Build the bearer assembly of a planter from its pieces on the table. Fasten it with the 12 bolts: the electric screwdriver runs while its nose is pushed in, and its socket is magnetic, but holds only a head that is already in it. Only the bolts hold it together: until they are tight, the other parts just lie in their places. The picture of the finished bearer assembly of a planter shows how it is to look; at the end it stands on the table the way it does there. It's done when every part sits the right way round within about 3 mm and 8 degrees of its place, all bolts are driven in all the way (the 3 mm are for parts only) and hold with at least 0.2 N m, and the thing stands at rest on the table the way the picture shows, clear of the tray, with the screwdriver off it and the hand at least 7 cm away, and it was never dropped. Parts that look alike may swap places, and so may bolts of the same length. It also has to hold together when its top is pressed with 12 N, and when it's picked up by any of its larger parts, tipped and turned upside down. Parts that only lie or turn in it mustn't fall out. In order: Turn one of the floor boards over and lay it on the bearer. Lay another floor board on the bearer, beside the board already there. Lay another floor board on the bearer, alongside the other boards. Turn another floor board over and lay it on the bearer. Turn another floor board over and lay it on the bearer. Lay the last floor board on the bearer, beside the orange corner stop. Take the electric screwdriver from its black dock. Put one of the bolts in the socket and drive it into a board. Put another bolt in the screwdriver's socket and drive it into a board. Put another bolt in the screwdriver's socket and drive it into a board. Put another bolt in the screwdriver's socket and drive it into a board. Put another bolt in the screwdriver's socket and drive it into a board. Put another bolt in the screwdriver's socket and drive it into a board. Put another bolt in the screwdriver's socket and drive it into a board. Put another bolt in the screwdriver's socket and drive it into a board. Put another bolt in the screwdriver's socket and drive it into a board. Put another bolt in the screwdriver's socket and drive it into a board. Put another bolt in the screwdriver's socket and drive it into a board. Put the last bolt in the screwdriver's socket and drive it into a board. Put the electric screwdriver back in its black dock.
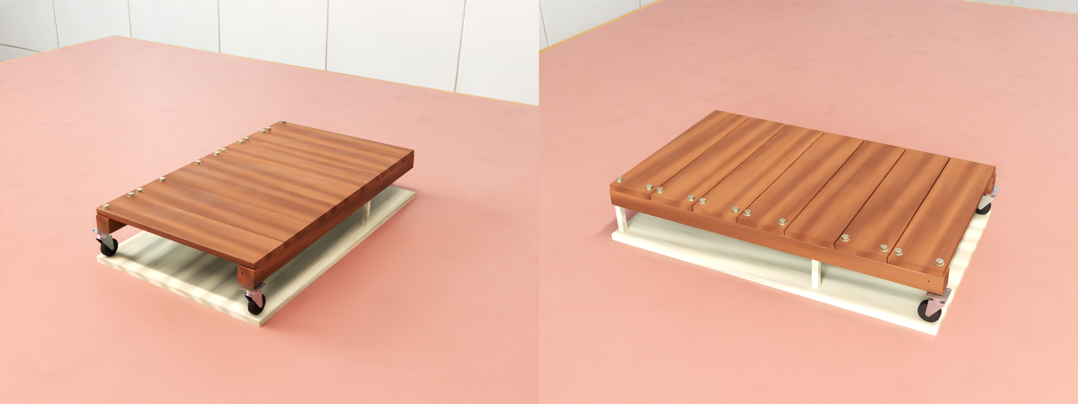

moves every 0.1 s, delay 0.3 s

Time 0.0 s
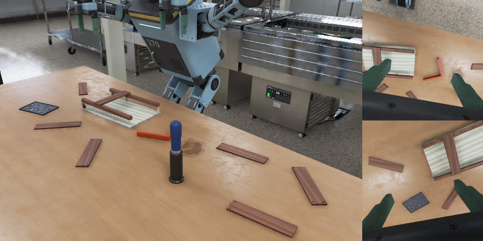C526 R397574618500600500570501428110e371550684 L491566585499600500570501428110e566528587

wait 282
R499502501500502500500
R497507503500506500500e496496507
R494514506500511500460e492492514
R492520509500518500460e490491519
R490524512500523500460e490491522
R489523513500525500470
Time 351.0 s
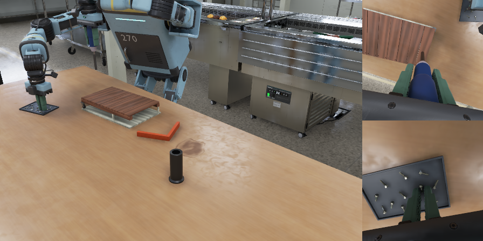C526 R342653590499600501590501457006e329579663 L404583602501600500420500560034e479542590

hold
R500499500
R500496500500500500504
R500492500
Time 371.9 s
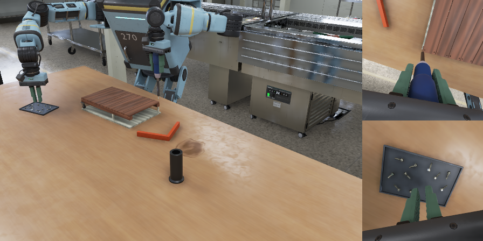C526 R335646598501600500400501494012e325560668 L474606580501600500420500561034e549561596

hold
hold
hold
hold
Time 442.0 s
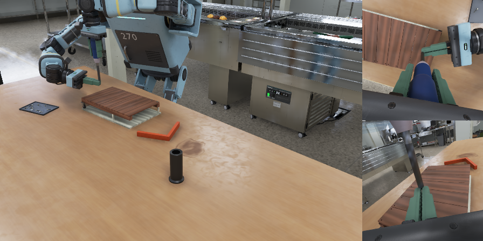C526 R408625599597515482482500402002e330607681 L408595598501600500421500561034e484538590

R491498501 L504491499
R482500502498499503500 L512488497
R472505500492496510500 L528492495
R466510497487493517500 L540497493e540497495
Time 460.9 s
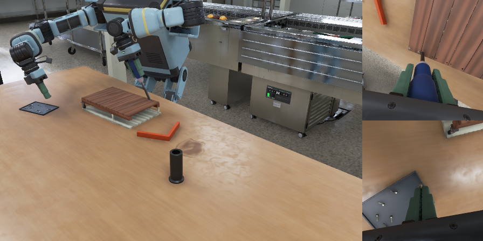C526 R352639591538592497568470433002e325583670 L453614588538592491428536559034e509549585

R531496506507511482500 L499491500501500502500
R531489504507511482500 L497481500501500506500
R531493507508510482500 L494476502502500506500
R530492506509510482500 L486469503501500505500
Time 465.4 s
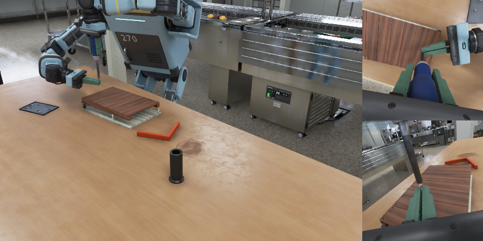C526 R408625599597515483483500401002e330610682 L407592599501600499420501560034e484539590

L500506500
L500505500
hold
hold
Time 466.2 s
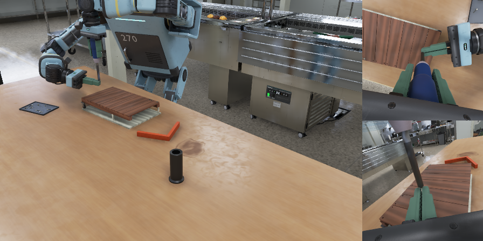C526 R408625599597516483483500401002e330610682 L407595599501600499420501560034e484540589

hold
hold
hold
L500499500
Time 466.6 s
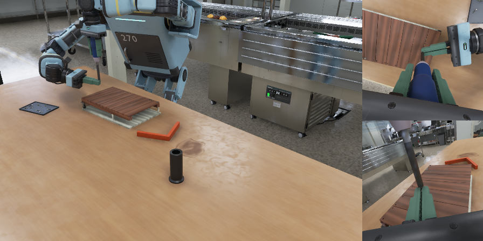C526 R408624599597515483483500401001e330610682 L407594599500600499420501560034e484540590

L500498500
hold
L500498500
hold
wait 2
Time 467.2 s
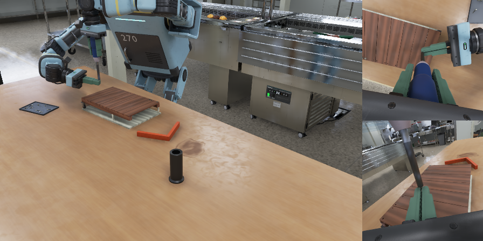C526 R408624599597515483483500401001e330610682 L407594599500600499420501560034e484540590

hold
hold
L499498500
hold
L500499500
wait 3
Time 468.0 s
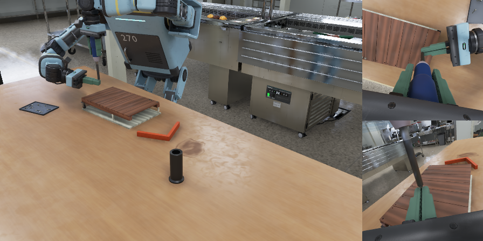C526 R408625599597515483483500401001e330610682 L407593599500600499420501560034e484539590

L500499500
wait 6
L500496500
L499493500
L501490501
L503489502e503492503
Re497499500 L504491502501500500500
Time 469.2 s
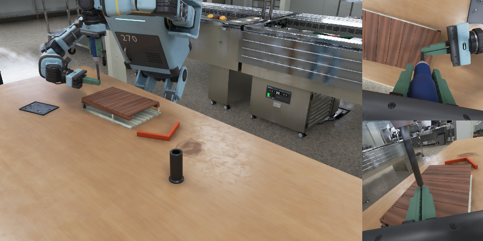C526 R408625599597515483483500401001e330610682 L407593599500600499420501560034e484539590

L504494503
hold
hold
hold
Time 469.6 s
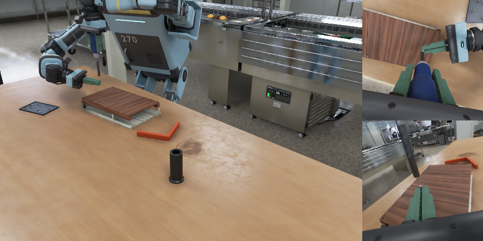C526 R408625599597515483483501401001e329610681 L408589600500600500420500560034e485537591

hold
hold
hold
hold
hold
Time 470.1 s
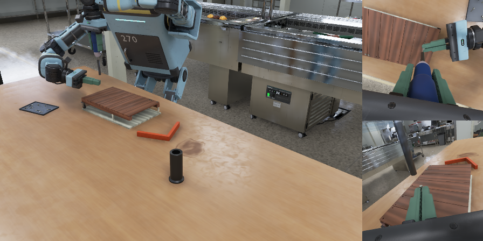C526 R408625599597515483483500401001e329609681 L409588600500600500420500560034e485536591

hold
hold
hold
hold
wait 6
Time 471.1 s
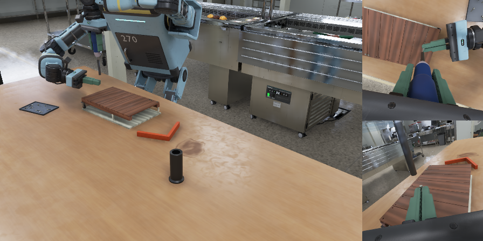C526 R408625599597515483483500401001e329609681 L409588600500600500420500560034e485536591

hold
hold
hold
hold
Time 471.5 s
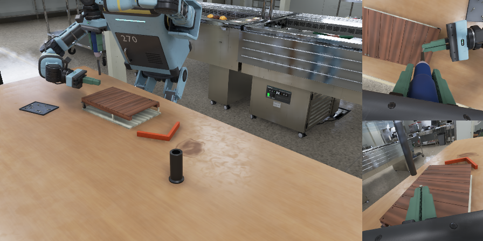C526 R408625599597515483483500401001e329609681 L409588600500600500420500560034e485536591

hold
hold
hold
hold
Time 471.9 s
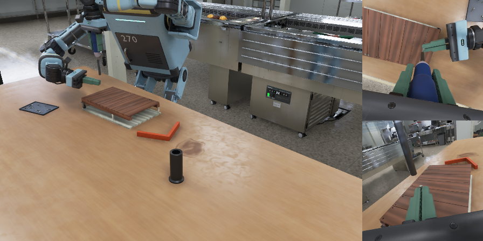C526 R408625599597515483483500401001e329609681 L409588600500600500420500560034e485536591

hold
hold
hold
hold
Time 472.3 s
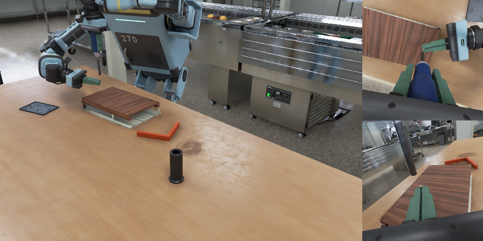C526 R408625599597515483483500401001e329609681 L409588600500600500420500560034e485536591

hold
hold
hold
hold
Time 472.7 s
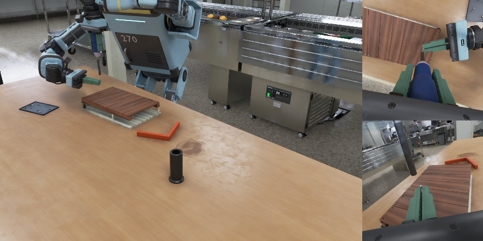C526 R408625599597515483483500401002e329609681 L409588600500600500420500560034e485536591

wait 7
L500500500
L498505497
L497509495
L498510497
L499509499
L500507500
L500504500
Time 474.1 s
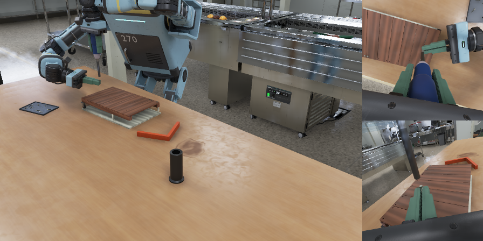C526 R408625599597515483483500401002e329609681 L408591599500600500420500560034e484538590

L500504501
L501505501
L501506501
L500506500
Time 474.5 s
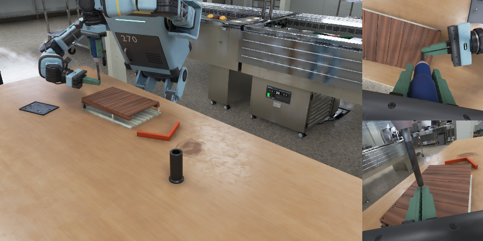C526 R408625599597515483483500401002e329609681 L408594599500600500420500561034e484539590

hold
L500503501
L501499501
L501497500
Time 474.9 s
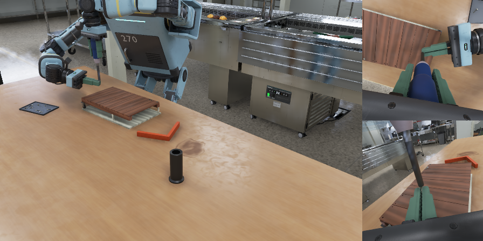C526 R408625599597516483483500401002e329609681 L408595599500600500420500560034e484540589

L500498500
R500500501
hold
hold
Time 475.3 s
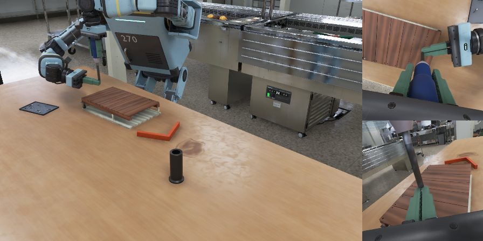C526 R408624599597516483483500401002e329609681 L408594599500600500420500560034e484540590

hold
hold
hold
hold
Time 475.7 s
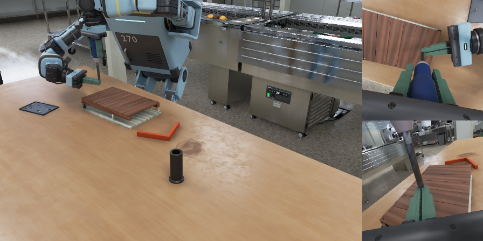C526 R408624599597515483483500401001e329609681 L408594599500600501420500560034e484540590

hold
R500500500500500500514
R500500500500500500511
R499500500 L500498500
R499500500
R499500500
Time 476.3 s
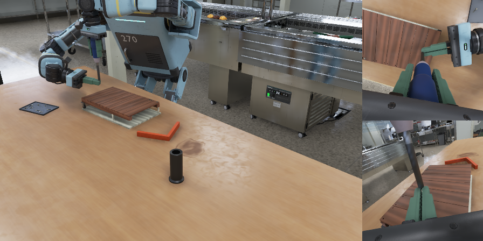C526 R408625599597515483483500401008e329609681 L408594599500600501420500560034e484540590

R494498501 L503495500
R487497501 L507489499
R483499502492498504500 L520489498
R483503502482495509500 L536494497
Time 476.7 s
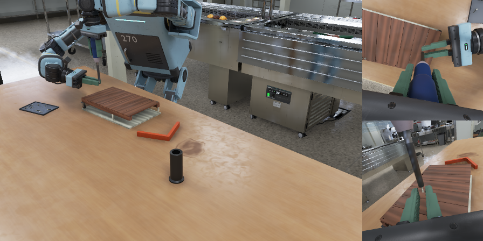C526 R407624599597515483483500401012e329609681 L408594599500600500420500560034e484540590

R484505500476492512500 L545499495
R485507498472490514500 L545504495500500499500
R486509498471488515500e500492493 L543507495e542502499
R486508498471487515500 L544507494
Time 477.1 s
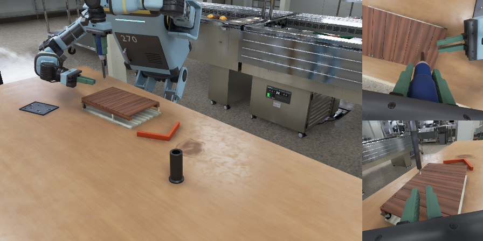C526 R401624600597519484487486402012e327608683 L416591598500600500420500560034e493538588

R487508497471486514500 L545505494
R488508497472485514500 L545507495
R486507497472484514500 L541507495
R485508497473483514500e499492493 L537509496499500499500
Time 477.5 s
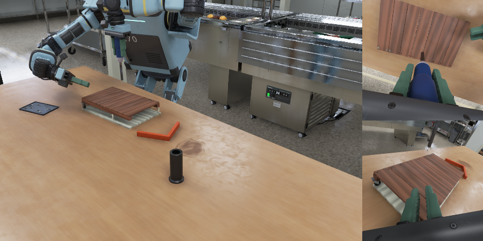C526 R394628599593535489510446417012e327605681 L436593595501600500420501560034e513540587

R485509497474482513500 L526510497
R486508497474481513500 L513509497500500500500
R485508497475480513500 L504506498
R484509497475479514500
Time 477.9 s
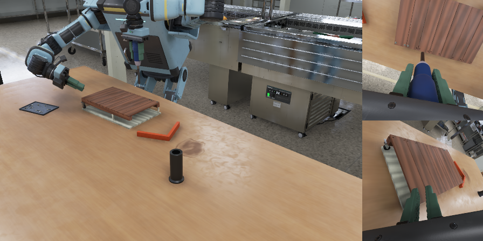C526 R388631598586550493541422452012e327603678 L454597593501600499420501560034e531545590

R483508497476478514500
R482508498477477513500e499490494
R481507497479476513500
R480506496480475513500
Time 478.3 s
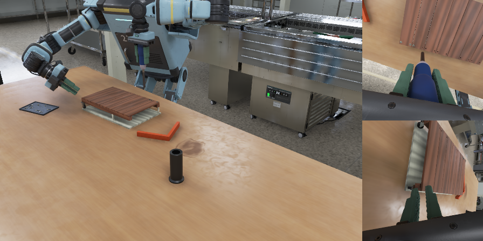C526 R381635596576564495564423499012e328601675 L458600592501600499420501561034e535547591

R481505496480474513500
R480505496481473513500
R479505496483472514500
R479504495484472514500
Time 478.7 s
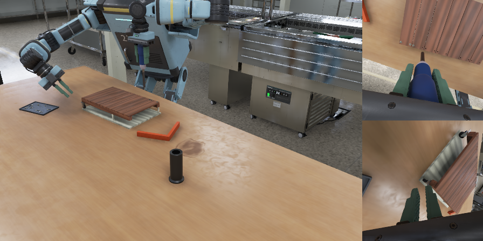C526 R373638595564577498569445547012e328597673 L458600592501600499420501560034e535547591

R479503495485471513500
R478503496487471513500e499488495
R477502496488470513500
R476501495489469513500
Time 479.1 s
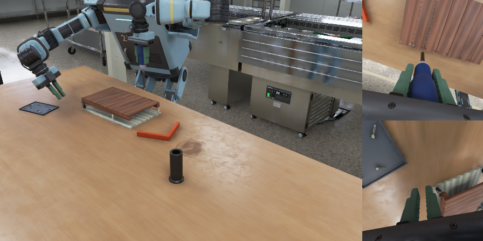C526 R364640593547588499549475583012e328594670 L458600592501600499420501560034e535547591

R477501495491469514500
R477501496493470514500
R476501496494469514500
R476502495496468513500
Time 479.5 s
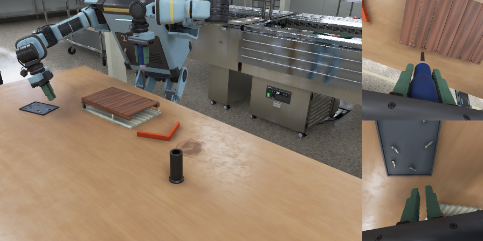C526 R354641591529596500508498600012e328589668 L458600592501600499420501560034e535547591

R480504495498473512500e502491494 L500501500
R486508496499480509500 L500505499e500499500
R492510498499488505500 L500506499
R497512500499495502500 L500505500
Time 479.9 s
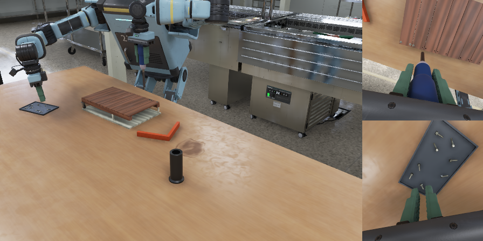C526 R344641589509600500461503592012e329585665 L458600592501600499420501560034e535547591

R500511502 L500504500
L500502500
L500501500
hold
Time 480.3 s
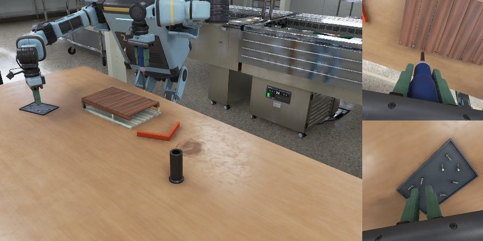C526 R340646589500600500443500582012e330585664 L458603592501600500420501561034e535547591

hold
hold
hold
hold
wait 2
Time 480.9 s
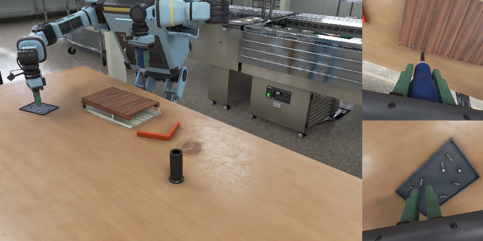C526 R340647589500600500443500582012e330585665 L458603592501600499420501560034e535548591

hold
hold
hold
hold
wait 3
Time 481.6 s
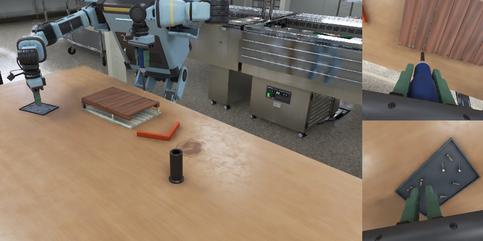C526 R340647589500600500443500582012e330585665 L458603592501600499420501560034e535548591

hold
hold
hold
hold
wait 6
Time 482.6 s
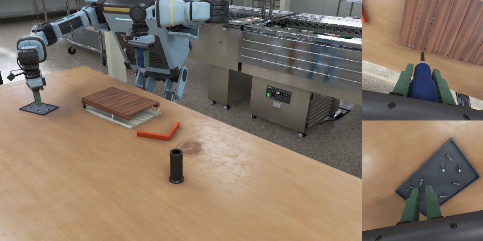C526 R340647589500600500443500582012e330585665 L458603592501600499420501560034e535548591

hold
hold
hold
hold
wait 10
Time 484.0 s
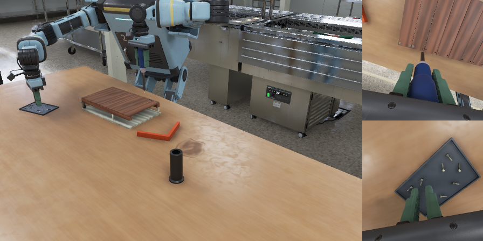C526 R340647589500600500443500582012e330585665 L458603592501600499420501560034e535548591

hold
hold
hold
hold
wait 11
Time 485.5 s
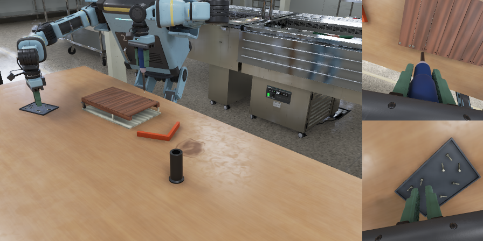C526 R340647589500600500443500582012e330585665 L458603592501600499420501560034e535548591

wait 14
R500501500500502500497 L500501500
R499503499500505500500 L499503500
R500505498500508500500 L499506499
R501507498500512500500 L499508497
R501508498500514500500 L499508497
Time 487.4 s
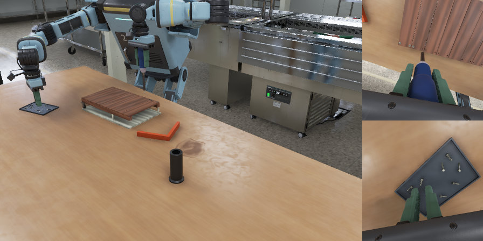C526 R340647589500600500444500583009e330585665 L458604592501600499420501561034e535548591

R500507499500513500500 L499506498
R499505500500511500500 L500503500
R499504500500508500500
R500502500500504500500
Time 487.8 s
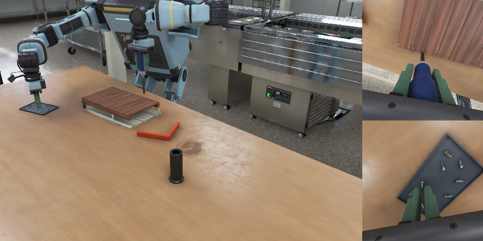C526 R340650588500600500459500591009e331587664 L457607591501600499420501560034e534550590

R500501500
hold
hold
hold
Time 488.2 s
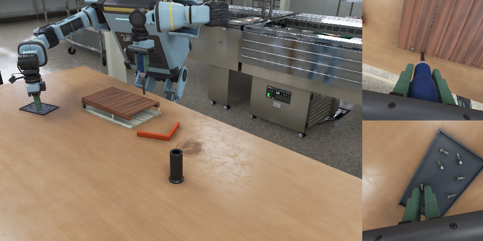C526 R340651588500600500470500595009e332588664 L457608591501600499420501561034e534550590

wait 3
R500500500500501500500 L500501500
L500503499
L500504500
L501504500
L501504500
